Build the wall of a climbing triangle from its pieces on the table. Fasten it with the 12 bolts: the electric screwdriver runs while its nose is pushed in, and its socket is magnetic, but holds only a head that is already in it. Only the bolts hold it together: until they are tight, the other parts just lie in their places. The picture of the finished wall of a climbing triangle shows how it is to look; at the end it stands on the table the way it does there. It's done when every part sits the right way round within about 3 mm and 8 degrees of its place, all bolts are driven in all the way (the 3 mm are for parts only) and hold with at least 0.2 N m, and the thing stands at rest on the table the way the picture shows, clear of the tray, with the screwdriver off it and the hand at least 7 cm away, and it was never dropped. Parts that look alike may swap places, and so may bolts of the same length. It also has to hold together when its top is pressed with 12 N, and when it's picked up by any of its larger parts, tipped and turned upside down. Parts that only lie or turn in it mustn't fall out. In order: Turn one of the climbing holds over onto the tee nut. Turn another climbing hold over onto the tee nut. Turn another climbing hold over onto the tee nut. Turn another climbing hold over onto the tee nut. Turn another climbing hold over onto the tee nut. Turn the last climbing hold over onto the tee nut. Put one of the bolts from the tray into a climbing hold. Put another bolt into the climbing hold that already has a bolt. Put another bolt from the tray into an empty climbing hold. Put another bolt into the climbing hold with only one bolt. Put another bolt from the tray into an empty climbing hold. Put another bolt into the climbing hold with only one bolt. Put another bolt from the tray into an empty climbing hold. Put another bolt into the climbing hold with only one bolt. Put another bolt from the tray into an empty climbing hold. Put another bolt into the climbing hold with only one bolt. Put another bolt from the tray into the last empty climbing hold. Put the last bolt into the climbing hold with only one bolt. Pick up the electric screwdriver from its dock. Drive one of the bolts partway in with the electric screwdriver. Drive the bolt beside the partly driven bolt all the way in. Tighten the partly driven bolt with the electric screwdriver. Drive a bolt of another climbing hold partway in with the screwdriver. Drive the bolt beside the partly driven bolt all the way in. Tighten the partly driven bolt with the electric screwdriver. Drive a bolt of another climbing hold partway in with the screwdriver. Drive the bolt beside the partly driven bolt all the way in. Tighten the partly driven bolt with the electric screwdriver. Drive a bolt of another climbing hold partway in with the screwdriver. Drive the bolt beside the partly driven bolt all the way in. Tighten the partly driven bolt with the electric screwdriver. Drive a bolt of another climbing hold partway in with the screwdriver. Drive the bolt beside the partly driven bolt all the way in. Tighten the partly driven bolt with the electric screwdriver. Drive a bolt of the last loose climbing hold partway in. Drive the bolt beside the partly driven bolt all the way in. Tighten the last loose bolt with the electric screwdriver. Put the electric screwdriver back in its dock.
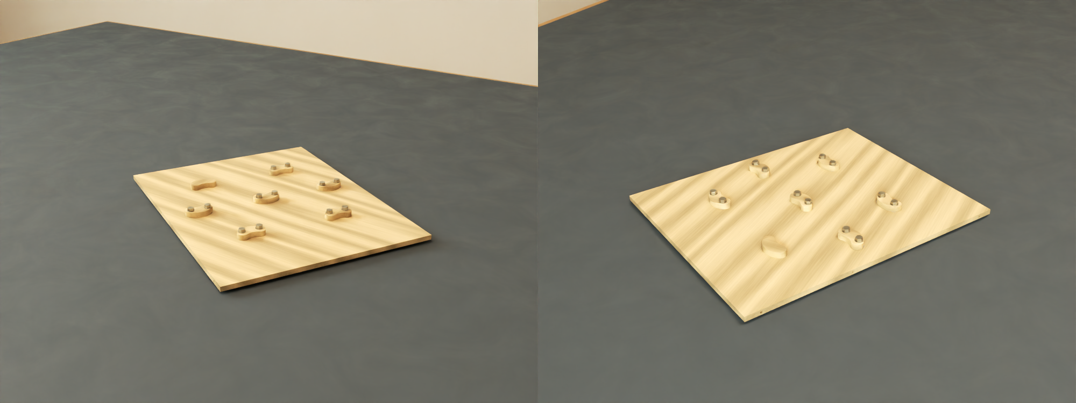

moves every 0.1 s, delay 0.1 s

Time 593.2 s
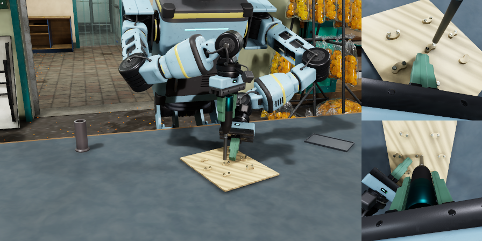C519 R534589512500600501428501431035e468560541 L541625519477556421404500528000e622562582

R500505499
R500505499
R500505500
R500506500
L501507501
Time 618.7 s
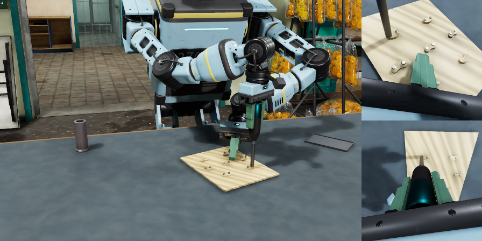C519 R554593507500600500428500431035e493560549 L541625519477556420404500528000e622562582

hold
R499505500
hold
hold
hold
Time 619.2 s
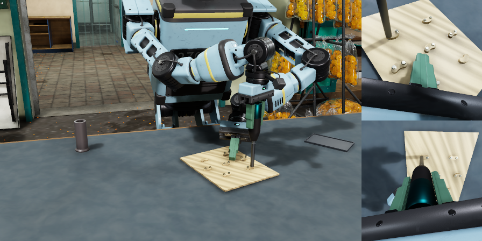C519 R554593507500600500428500431035e493560549 L541625519477556420404500528000e622562582

hold
hold
hold
hold
hold
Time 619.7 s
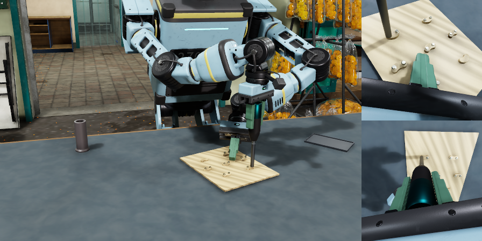C519 R554593507500600500428500431035e493560549 L541625519477556420404500528000e622562582

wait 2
R499503499
R499500500
R499497500e498495497
R499493499
R496489498e497488494
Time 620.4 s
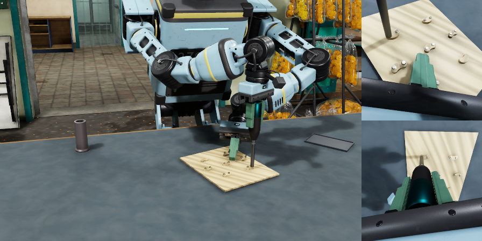C519 R554592507501600500428501431035e492559548 L541625519477556420404500528000e622562582

R492487495501500502500e493486492
R491494494 L501506501
R494500495
R498500497
R499500498
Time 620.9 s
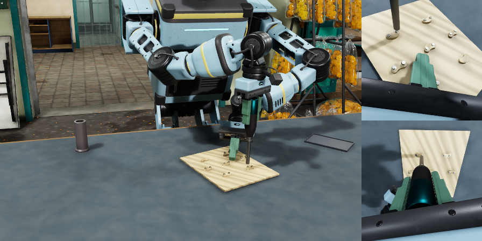C519 R551589505499600501428500431035e490556545 L541625519477556421404500528000e622562582

L501507501
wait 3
R501501500
R502502499
R501504499
R501504499
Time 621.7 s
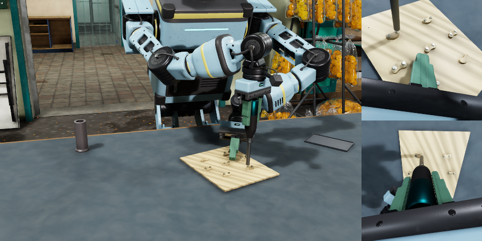C519 R551590505499600501428500431035e490556546 L541625519477556420404500528000e622562582

R500505500
R500505500
R500506499
R500507499
hold
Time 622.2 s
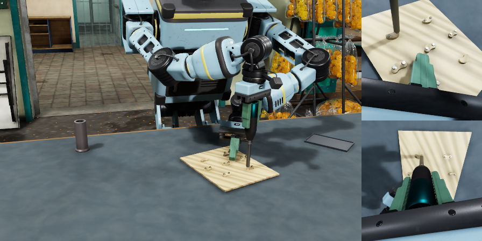C519 R551592505499600501428500431035e490557546 L541625519477556420404500528000e622562582

hold
hold
R500505499 L501506501
hold
hold
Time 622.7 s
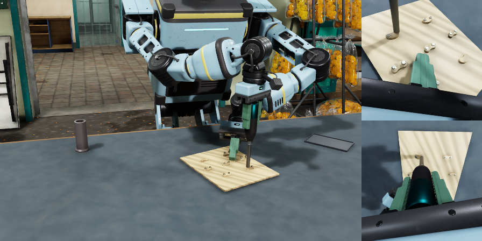C519 R551592505499600501428500431035e490557546 L541625519477556421404500528000e622562582

R500505499
hold
hold
R500505500
hold
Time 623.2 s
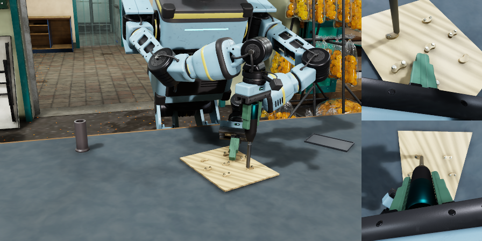C519 R551592505499600501428500431035e490557546 L541625519477556421404500528000e622562582

hold
R500505499
R500506499
hold
L501507500
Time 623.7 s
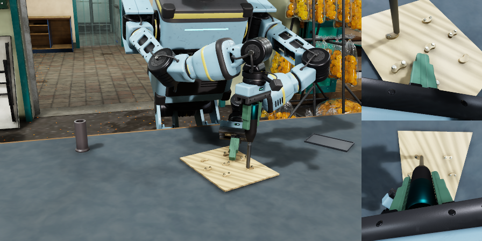C519 R551593505499600501428500431035e490557546 L541625519477556421404500528000e622562582

hold
hold
hold
hold
hold
